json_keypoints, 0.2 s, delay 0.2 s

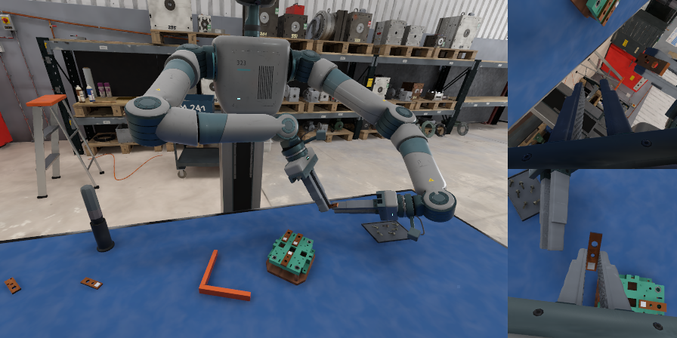R 584 103 167, 36 45 -82, 73 -68 -6, 16. L 551 176 124, -60 -72 -34, 32 -61 72, 23. Base. Camera 1069 -253 551, -86 24 -44, 25 97 4
{"right": {"points": [540.9, 48.7, 264.8, 570.4, 115.4, 167.8, 597.0, 90.8, 165.7]}, "left": {"points": [623.1, 263.1, 165.1, 558.1, 163.2, 139.5, 544.2, 189.7, 108.2]}, "base": [0.0, 0.0, 0.000]}

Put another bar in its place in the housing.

{"right": {"points": [556.2, 25.6, 258.8, 584.9, 82.7, 156.1, 599.7, 57.9, 150.7]}, "left": {"points": [623.1, 263.2, 165.1, 558.0, 163.3, 139.4, 544.2, 189.8, 108.1]}, "base": [0.0, 0.1, 0.000]}
